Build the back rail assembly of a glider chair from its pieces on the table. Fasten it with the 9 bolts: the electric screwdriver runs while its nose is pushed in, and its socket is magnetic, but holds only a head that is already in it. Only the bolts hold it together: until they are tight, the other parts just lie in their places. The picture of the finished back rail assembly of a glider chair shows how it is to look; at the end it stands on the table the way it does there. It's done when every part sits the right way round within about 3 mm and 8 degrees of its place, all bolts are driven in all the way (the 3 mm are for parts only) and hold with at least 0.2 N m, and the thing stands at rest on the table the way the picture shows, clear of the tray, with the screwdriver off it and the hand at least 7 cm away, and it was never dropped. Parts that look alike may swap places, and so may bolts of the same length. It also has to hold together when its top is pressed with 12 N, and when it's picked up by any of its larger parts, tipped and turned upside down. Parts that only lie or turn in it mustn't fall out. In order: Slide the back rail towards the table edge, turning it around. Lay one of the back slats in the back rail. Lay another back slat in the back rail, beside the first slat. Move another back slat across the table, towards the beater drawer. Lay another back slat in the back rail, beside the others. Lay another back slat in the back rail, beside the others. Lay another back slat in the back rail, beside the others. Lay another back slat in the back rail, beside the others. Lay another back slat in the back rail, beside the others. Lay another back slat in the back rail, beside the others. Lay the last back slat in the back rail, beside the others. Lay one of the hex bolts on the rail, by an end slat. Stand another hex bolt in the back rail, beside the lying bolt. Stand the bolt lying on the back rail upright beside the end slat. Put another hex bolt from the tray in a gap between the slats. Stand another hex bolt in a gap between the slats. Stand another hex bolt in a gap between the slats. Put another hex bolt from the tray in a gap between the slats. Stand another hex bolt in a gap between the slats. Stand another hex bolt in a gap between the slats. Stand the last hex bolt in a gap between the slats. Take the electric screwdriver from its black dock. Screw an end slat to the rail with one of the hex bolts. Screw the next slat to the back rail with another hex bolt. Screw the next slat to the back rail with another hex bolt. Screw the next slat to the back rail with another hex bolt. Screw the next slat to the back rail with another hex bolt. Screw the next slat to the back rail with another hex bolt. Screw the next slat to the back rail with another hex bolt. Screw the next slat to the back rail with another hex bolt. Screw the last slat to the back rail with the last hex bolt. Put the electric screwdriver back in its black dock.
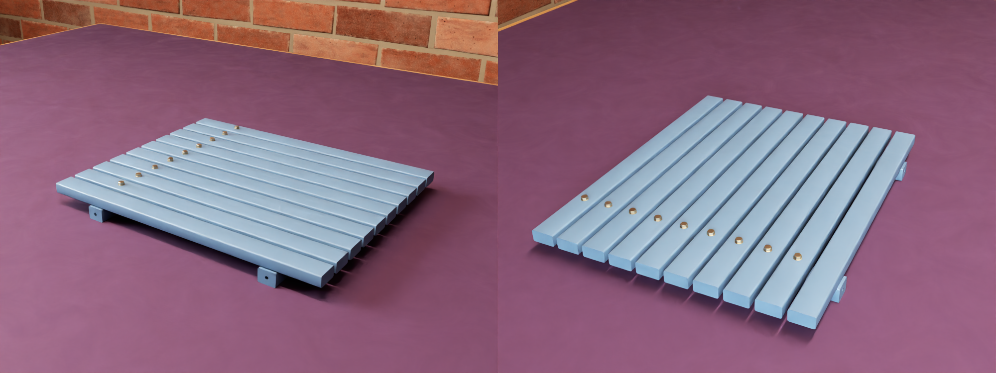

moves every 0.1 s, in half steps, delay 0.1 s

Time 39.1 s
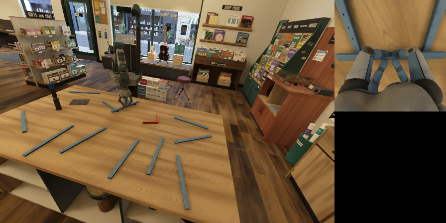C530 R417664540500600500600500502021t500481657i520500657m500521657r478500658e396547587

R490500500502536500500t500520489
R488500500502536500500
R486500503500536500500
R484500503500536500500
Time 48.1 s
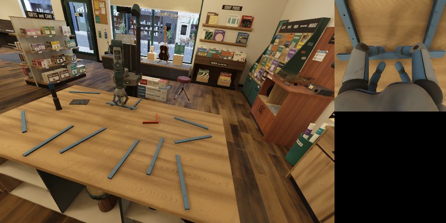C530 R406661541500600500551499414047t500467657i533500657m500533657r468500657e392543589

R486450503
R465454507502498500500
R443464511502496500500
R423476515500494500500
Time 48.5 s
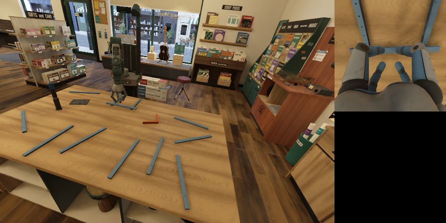C530 R401653542501600500552500415047t500467657i533500657m500533657r468500657e389540593

R412482519500492500500
R407486522500494500500
R405486524500494500500
R403486527502492502500
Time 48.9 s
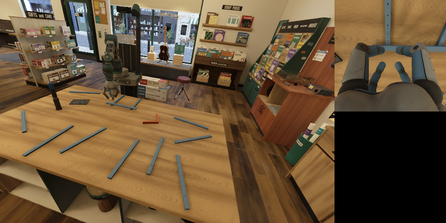C530 R380648547501600499557499418047t500467657i533500657m500533657r468500657e375535601

R403486527502492502500
R406490530500494500500
R409490534500494500500
R409490536500494502500
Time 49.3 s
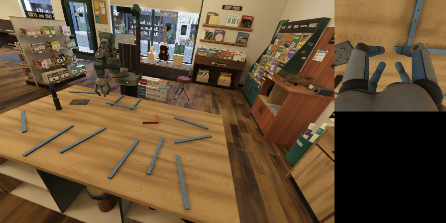C530 R362646553501600500560499420047t500467657i533500657m500533657r468500657e366533605

R407492536500494502500
R408490538500494500500
R409488544502492500500
R413488547502492502500
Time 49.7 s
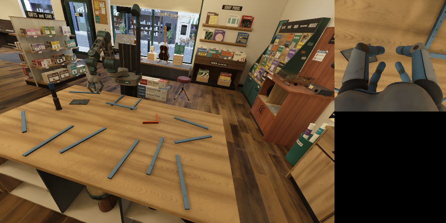C530 R340644562501600500565499424047t500467657i533500657m500533657r468500657e354531614

R415488547500494502500
R416488549500494500500
R414490549500494500500
R414490551500492500500
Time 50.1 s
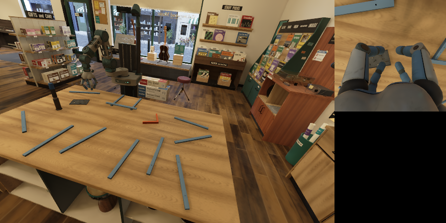C530 R321641573500600500569499428047t500467657i533500657m500533657r468500657e346530622

R416488553500492502500
R419486554500492502500
R421488556502494500500
R425490555502494500500
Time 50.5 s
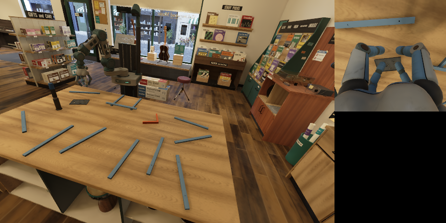C530 R304639584500600500573500432047t500467657i533500657m500533657r468500657e339530630

R434492547500494500500
R453496533
R474498521500498502500
R489500508
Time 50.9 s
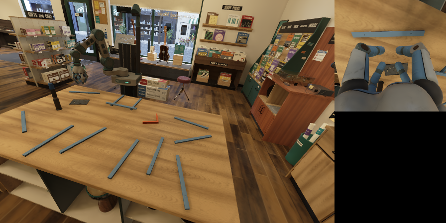C530 R294638592501600500575499434047t500467657i533500657m500533657r468500657e335530633

hold
hold
hold
hold
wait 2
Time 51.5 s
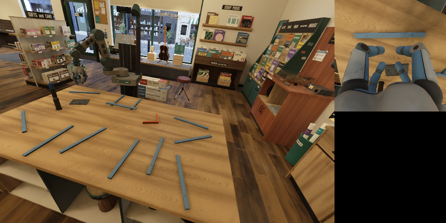C530 R293638592500600500575500434047t500467657i533500657m500533657r468500657e334530634

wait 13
R500502502t500491500i508500500m500509500r491500500
R500508508t500480500i520500500m500521500r479500500
R497518517t500471500i531500500m500531500r469500500
R495528529t500465500i537500500m500536500r464500500
R495538538t500463500i539500500m500538500r462500500
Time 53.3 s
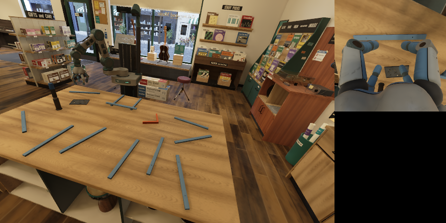C530 R293641596500600500575500434107t500436658i562500658m500562658r438500658e333530634

R496544544t500471499i532500499m500531499r468500499
R499548545500498500500i519500499
R499548547t500494499
R497548547t500498500
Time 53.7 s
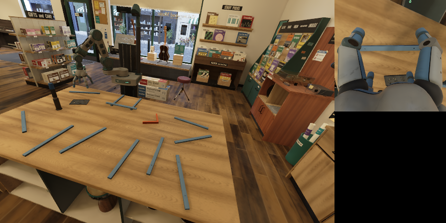C530 R292650604500600500576500435161t500408657i592500658m500592658r407500657e329531635

R495546546m500501500
R494546542
R495542536
R495538525
